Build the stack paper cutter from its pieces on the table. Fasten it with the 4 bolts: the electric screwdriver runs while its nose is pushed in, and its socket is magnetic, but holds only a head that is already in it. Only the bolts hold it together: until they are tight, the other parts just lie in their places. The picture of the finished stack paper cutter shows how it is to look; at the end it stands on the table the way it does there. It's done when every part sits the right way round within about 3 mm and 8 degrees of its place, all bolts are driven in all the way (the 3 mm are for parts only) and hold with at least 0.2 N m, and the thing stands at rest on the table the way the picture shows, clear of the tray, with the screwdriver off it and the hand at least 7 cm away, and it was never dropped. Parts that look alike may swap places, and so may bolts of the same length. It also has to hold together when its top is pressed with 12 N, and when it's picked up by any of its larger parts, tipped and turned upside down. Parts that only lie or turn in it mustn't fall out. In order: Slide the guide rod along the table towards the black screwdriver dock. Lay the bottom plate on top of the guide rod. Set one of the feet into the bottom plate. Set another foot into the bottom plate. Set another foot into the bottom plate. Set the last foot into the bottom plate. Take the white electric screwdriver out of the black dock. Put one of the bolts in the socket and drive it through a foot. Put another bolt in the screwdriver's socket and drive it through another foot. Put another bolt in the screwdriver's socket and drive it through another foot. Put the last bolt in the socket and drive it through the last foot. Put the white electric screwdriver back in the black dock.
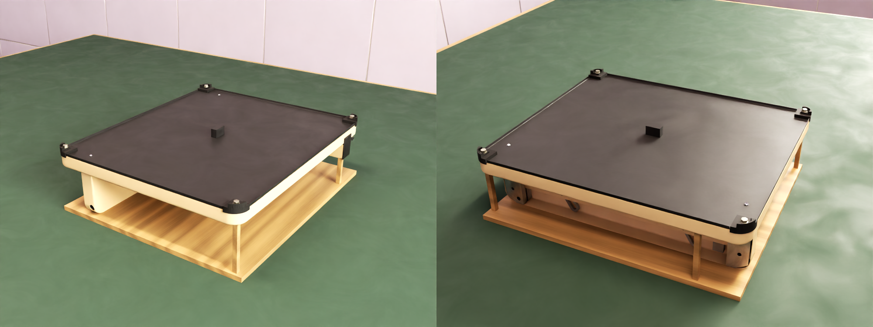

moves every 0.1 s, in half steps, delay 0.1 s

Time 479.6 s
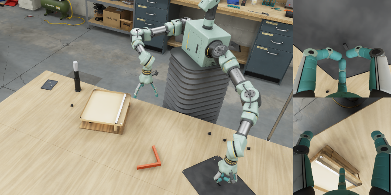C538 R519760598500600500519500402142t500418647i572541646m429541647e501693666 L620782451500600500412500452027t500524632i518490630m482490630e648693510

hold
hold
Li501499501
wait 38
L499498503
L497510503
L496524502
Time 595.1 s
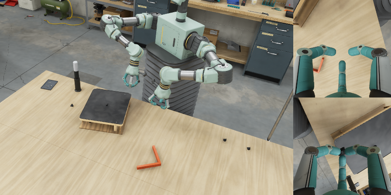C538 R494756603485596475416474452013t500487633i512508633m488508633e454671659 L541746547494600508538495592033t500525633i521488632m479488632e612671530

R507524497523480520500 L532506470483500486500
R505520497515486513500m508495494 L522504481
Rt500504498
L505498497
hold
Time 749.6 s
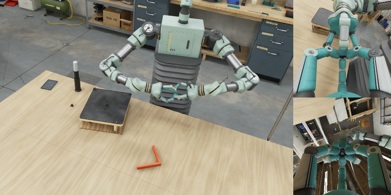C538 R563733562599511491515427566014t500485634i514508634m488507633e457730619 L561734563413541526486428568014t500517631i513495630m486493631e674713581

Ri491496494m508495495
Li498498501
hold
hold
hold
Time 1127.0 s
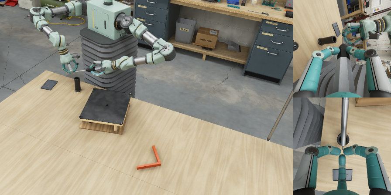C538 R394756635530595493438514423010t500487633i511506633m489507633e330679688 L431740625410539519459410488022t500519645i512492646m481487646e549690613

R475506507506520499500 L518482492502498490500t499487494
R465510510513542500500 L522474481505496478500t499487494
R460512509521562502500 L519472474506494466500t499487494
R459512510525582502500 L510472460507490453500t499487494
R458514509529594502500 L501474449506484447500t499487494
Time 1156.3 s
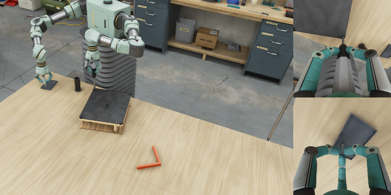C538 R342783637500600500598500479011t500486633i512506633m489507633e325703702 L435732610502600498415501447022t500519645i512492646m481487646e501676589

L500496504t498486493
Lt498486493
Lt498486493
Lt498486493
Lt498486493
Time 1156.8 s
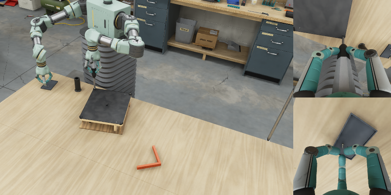C538 R342783637500600500598500479011t500486633i512506633m489507633e325703702 L435732610502600498415500447022t500519645i512492646m481487646e500676589

Lt498486493
L501500502t498486493
L501506502t498486493
L501512502t498486493
L501518502t498486493
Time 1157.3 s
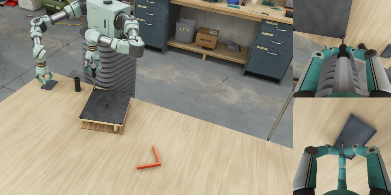C538 R342783637500600500598500479011t500486633i512506633m489507633e325703702 L435733610502600498415500447022t500519645i512491646m481487646e501676589

L501520502t498486493
L501522502t498486493
L501522502t498486493
L502526504t500484492i478514484m524516486
L503528501
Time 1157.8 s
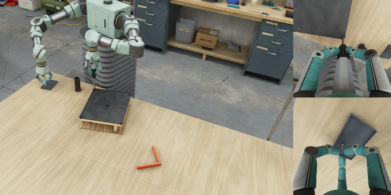C538 R342783637500600500598500479011t500486633i512506633m489507633e325703702 L435734610501600498415500447022t500519645i512491646m481487646e500677589

L503530501
L503530501
L503530501
hold
L504532500
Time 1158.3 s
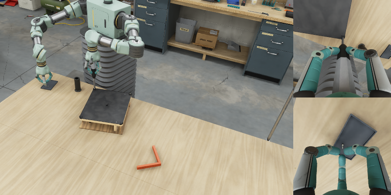C538 R342783637500600500598500479011t500486633i512506633m489507633e325703702 L435734611501600497415500447021t500519645i513492645m481487645e500677589

hold
hold
hold
hold
hold
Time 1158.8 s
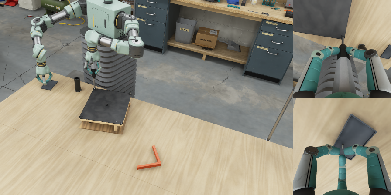C538 R342783637500600500598500479011t500486633i512506633m489507633e325703702 L435734611501600497415500447021t500519645i513492645m481487645e500677589

L505532502
hold
hold
L504532500
hold
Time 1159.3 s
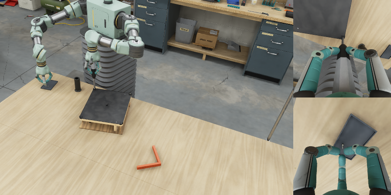C538 R342783637500600500598500479011t500486633i512506633m489507633e325703702 L435734611501600497415500447021t500519645i513492645m481487645e500677589

L504532500
hold
hold
hold
L505532502
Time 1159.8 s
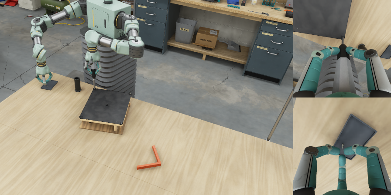C538 R342783637500600500598500479011t500486633i512506633m489507633e325703702 L435735611501600498415500447021t500519645i513492645m481487645e500677589

hold
hold
L504532500
hold
L504532500
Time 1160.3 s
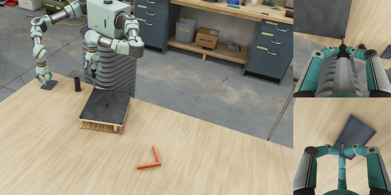C538 R342783637500600500598500479011t500486633i512506633m489507633e325703702 L435735611501600497415500447021t500519645i513492645m481487645e500678589

hold
hold
L505532502
hold
L505532502
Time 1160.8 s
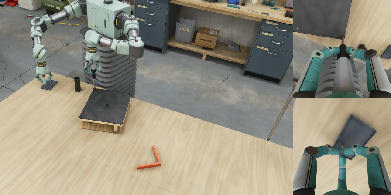C538 R342783637500600500598500479011t500486633i512506633m489507633e325703702 L435735611501600498415500447021t500519645i513492645m481487645e500678589

hold
hold
L504532500
hold
hold
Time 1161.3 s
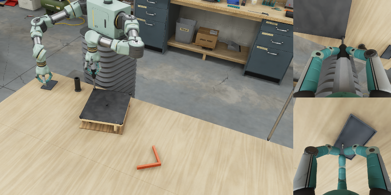C538 R342783637500600500598500479011t500486633i512506633m489507633e325703702 L435735611501600497415500447021t500519645i513492645m481487645e500678589

L505532502
hold
L505532502
hold
hold
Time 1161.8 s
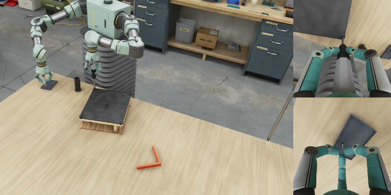C538 R342783637500600500598500479011t500486633i512506633m489507633e325703702 L435735611501600498415500447021t500519645i513492645m481487645e500678589

L504532500
hold
hold
hold
L503532503
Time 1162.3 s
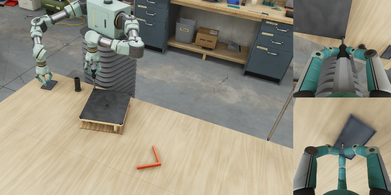C538 R342783637500600500598500479011t500486633i512506633m489507633e325703702 L435735610501600498415500447022t500519645i511491645m480488645e500678589

hold
hold
hold
hold
Le501536502
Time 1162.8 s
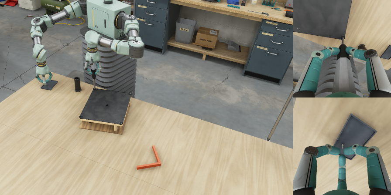C538 R342783637500600500598500479011t500486633i512506633m489507633e325703702 L435735611501600497415500447021t500519645i512492645m480487645e500678589

hold
hold
hold
hold
hold
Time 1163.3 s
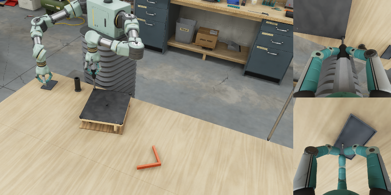C538 R342783637500600500598500479011t500486633i512506633m489507633e325702702 L435735611501600497415500447021t500519645i512492645m480487645e500680589

hold
hold
hold
hold
hold
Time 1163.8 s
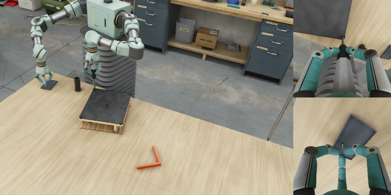C538 R342783637500600500598500479011t500486633i512506633m489507633e325702702 L435735611501600497415500447021t500519645i512492645m480487645e500680589

hold
hold
hold
hold
hold
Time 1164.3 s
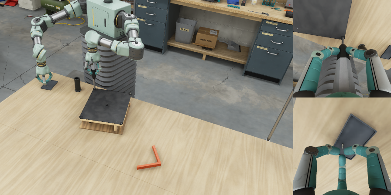C538 R342783637500600500598500479011t500486633i512506633m489507633e325702702 L435735611501600497415500447021t500519645i512492645m480487645e500680589

hold
hold
hold
hold
hold
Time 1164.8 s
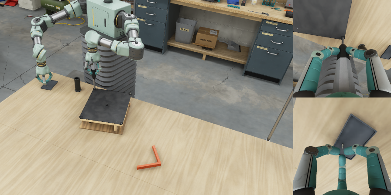C538 R342783637500600500598500479011t500486633i512506633m489507633e325702702 L435735611501600497415500447021t500519645i512492645m480487645e500680589

hold
hold
hold
hold
hold
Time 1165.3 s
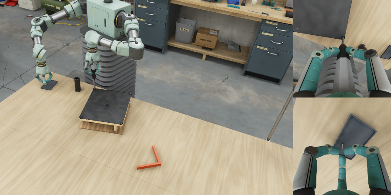C538 R342783637500600500598500479011t500486633i512506633m489507633e325702702 L435735611501600497415500447021t500519645i512492645m480487645e500680589

hold
hold
hold
hold
hold
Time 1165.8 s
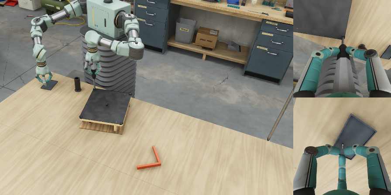C538 R342783637500600500598500479011t500486633i512506633m489507633e325702702 L435735611501600497415500447021t500519645i512492645m480487645e500680589

hold
hold
hold
hold
hold
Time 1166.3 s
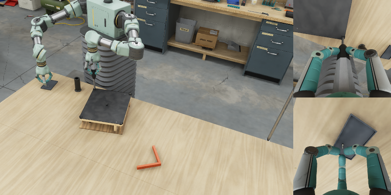C538 R342783637500600500598500479011t500486633i512506633m489507633e325702702 L435735611501600497415500447021t500519645i512492645m480487645e500680589

hold
hold
hold
hold
hold
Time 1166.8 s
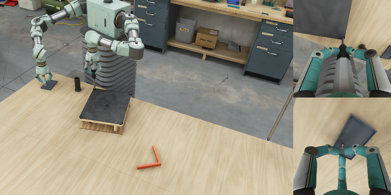C538 R342783637500600500598500479011t500486633i512506633m489507633e325702702 L435735611501600497415500447021t500519645i512492645m480487645e500680589

hold
hold
hold
Lt500491496i486509492m515510493
L503522501t500498499i497502499m503502499
